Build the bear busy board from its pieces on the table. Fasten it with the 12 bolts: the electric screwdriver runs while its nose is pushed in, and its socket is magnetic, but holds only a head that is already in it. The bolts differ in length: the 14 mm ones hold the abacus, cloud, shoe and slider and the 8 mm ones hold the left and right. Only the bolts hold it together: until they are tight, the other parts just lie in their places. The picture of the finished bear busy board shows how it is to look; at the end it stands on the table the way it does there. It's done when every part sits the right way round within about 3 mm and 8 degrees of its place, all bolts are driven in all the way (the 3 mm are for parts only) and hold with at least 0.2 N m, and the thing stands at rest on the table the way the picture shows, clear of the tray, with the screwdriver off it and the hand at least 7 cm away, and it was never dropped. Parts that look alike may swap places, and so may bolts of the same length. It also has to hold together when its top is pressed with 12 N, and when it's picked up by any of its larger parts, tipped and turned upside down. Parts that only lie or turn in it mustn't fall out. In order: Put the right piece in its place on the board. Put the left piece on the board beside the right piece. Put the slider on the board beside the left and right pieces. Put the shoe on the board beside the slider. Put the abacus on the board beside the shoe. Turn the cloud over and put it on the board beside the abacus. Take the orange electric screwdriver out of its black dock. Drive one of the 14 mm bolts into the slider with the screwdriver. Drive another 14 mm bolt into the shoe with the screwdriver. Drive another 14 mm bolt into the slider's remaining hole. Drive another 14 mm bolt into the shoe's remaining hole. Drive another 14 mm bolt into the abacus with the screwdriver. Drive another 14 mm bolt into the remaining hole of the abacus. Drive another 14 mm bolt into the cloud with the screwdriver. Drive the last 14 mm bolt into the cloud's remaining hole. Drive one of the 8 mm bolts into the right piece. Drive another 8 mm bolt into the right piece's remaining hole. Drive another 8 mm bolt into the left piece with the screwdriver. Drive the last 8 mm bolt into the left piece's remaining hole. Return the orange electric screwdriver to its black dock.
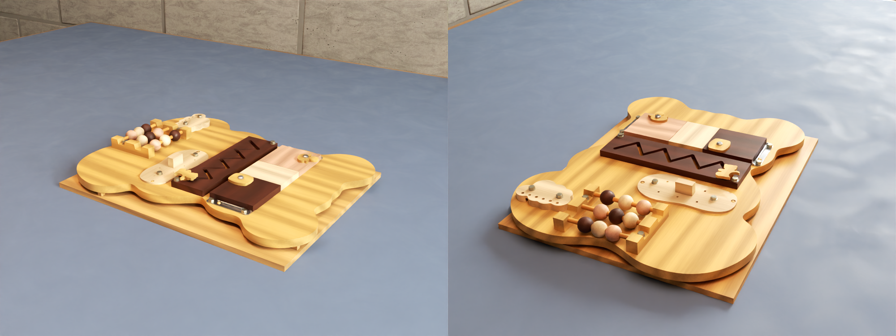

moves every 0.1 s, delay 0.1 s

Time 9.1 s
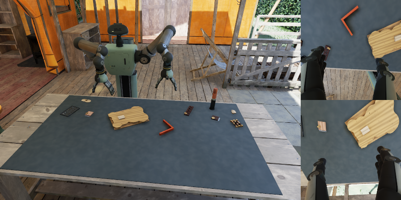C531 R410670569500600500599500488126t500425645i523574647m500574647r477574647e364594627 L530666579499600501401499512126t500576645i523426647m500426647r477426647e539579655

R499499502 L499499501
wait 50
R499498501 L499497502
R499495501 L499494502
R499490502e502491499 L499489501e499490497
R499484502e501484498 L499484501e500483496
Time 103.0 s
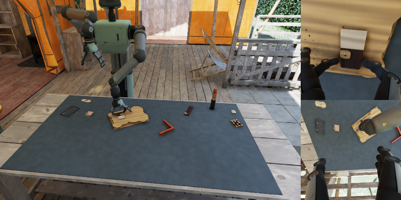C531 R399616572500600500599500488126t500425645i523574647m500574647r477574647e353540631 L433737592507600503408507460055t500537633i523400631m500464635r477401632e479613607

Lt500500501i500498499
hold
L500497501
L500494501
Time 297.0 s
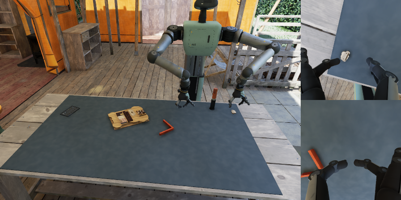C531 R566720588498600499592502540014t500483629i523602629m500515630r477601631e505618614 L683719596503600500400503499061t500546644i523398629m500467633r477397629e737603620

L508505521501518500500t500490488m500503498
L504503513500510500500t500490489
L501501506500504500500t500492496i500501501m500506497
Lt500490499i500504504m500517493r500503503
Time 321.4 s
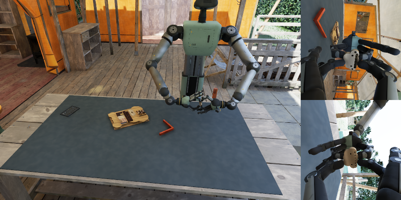C531 R595694561599505486505400500030t500475629i523595636m500523631r477595635e502644637 L596694564401500513500400500027t500525629i523422645m500479631r477423645e704640609

Rt500508497m500487495r500497502
Rt500508496i500495503m500486494r500496503
Rt500509496i500493504m500485493r500495503
Rr500495503 Lt500495498m500509496
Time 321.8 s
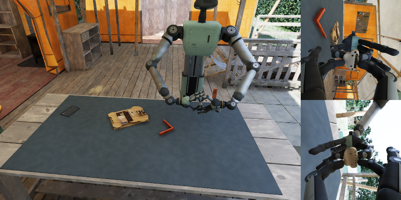C531 R595694561599505486505400499030t500475629i523588640m500523631r477589640e502644637 L596694564401500513500400500027t500525629i523422645m500479631r477423645e704640609

Ri500493504r500498501 Lt500499500m500502500
Ri500494503r500497501 Lt500501500m500499500
Ri500495503r500497502
Ri500496502r500496502 Lt500502500m500499500
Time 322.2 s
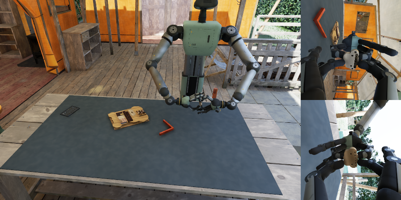C531 R595694561599505486505400499030t500475629i523581644m500523631r477584642e502644637 L596694564401500513500400500029t500525629i523422645m500479631r477423645e704640609

Ri500497501r500496502 Lt500502500m500498500
Ri500499500r500498501 Lt500503500
Ri500499500r500498500 Lm500498500
Rr500498500 Lt500503500m500498500
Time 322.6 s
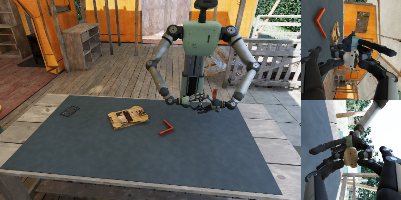C531 R595694561599505486505400500030t500475629i523578645m500523631r477581644e502644637 L596694564401500513500400500032t500527629i523422645m500477631r477423645e704640609

Lt500507501i500493497m500494500r500493497
Rr500498501 Lt500509501i500485492m500494499r500486492
Lt500509501i500483490r500486492
Li500485490r500487491
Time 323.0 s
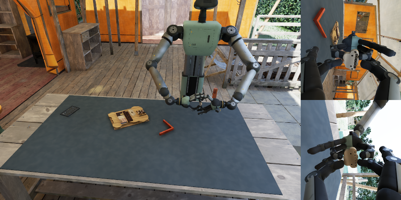C531 R595694561599505486505400500030t500475629i523577645m500523631r477578645e502644637 L596694564401500513500400500045t500534630i523410639m500471630r477412640e704640609

Lt500500499i500489492r500489492
Lt500496499i500492494m500499500r500491494
Lr500494496
Li500498498r500495496
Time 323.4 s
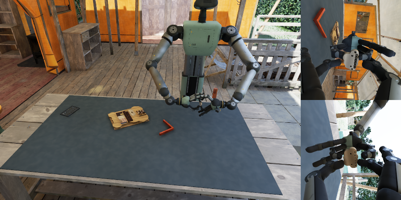C531 R595694561599505486505400500030t500475629i523577645m500523631r477578645e502644637 L596694564401500513500400500046t500534629i523398630m500470630r477400632e704640609

hold
hold
Li500498498
Li500497497
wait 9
Lt500499500
hold
hold
hold
hold
hold
hold
Rm500484492
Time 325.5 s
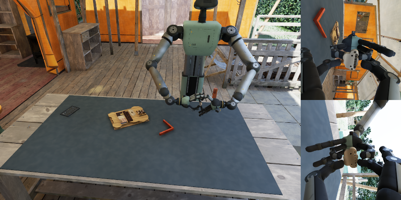C531 R595694561599505486505400500030t500475630i523577645m500522631r477578645e502644637 L596694564401500513500400500044t500532629i523400631m500470630r477398629e704640609

hold
L501499501t500499500
R500499502 L503499501
L506499501
L510499500
L514499499
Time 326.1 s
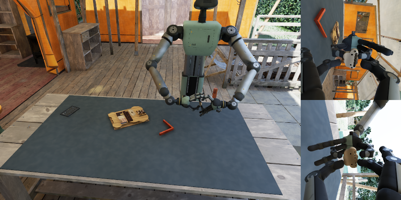C531 R595694561599505486505400500030t500475630i523577645m500522631r477578645e502644637 L598694564401500513500400500043t500531629i523400631m500470630r477398629e705639610

L519498498
L524498498
R499500502 L529498500
R497500502499500501500 L535497502
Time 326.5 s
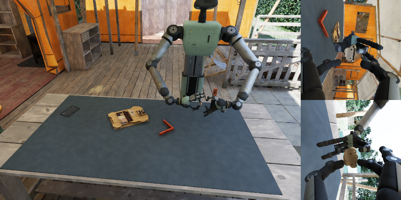C531 R595694562599505486505400500030t500475630i523577645m500522631r477578645e502644637 L609694563401500513500400500043t500531629i523400631m500470630r477398629e710637611

R494501502499500503500 L541496503
R490501502499500505500 L545494502
R486502502498501506500 L544493503
R482502502498501507500 L543492505
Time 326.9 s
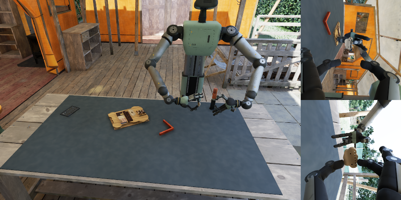C531 R591695562598512485512401502030t500475630i523577645m500522631r477578645e498642638 L628691563401500513500400500043t500531629i523400631m500470630r477398629e720632615

R479504503498500508500 L546490507
R477504504497500509500 L549489508
R476505505497500510500 L551489509
R475505505497500511500 L549489509
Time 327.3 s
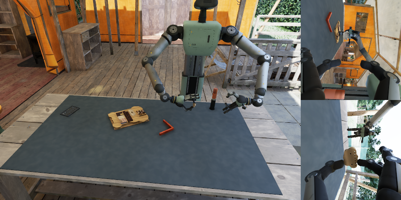C531 R581698563596524484525403505030t500475630i523577645m500522631r477578645e492637640 L649687566401500513500400500043t500531629i523400631m500470630r477398629e729625621

R474505505497499511500 L547490506
R474504505497499510500 L545490504
R474504504498500510500 L546488503
R475505504498499511500 L547487504
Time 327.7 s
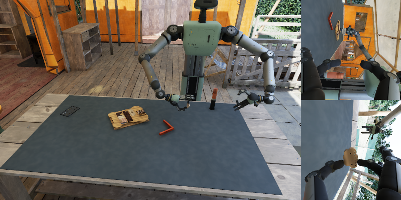C531 R569701565591539484541409509030t500475630i523577645m500522631r477578645e485631643 L670683567401500513500400500043t500531629i523400631m500470630r477398629e735620626

R474505505497499511500 L544488505
R474505505497499511500 L540490505
R473506505498499511500 L535492504
R473505504498498511500 L529493502
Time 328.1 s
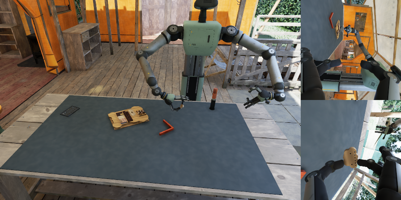C531 R558704567583553483555418513030t500475630i523577645m500522631r477578645e481625644 L689679569401500513500400500043t500531629i523400631m500470630r477398629e738618628

R472505504498498512500 L523494503
R473505504498498511500 L516495503
R474506504498498510500 L511496503
R476506504498498510500 L507498502e498499495
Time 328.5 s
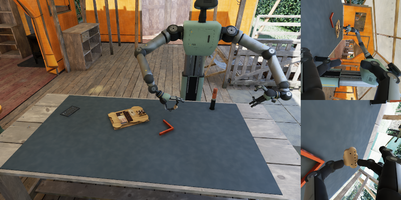C531 R546707568574566484568428517030t500475630i523577645m500522631r477578645e478620645 L697677569401500513500400500043t500531629i523400631m500470630r477398629e738617629

R475505504498498511500e495488499
R474505504498498512500
R474505502498498511500 L499499501
R474506502499498511500
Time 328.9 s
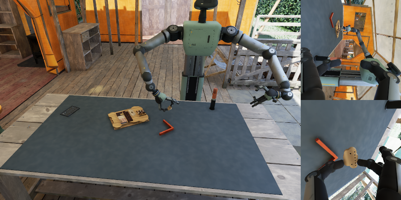C531 R534710569562577484578441522030t500475630i523577645m500522631r477578645e475615646 L698677569401500513500400500043t500531629i523400631m500470630r477398629e738617628

R473506503499497511500
R473507504499497511500
R473507504499497512500
R475506503499497511500
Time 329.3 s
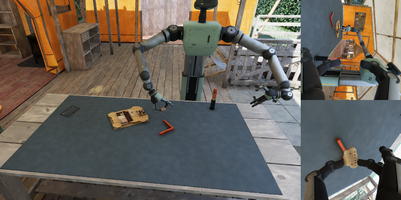C531 R522713570549586485586456526030t500475630i523577645m500522631r477578645e475613646 L698677569401500513500400500043t500531629i523400631m500470630r477398629e738617628

R476506504499498511500
R477506504499498511500
R476505504500497511500
R475506505500497511500
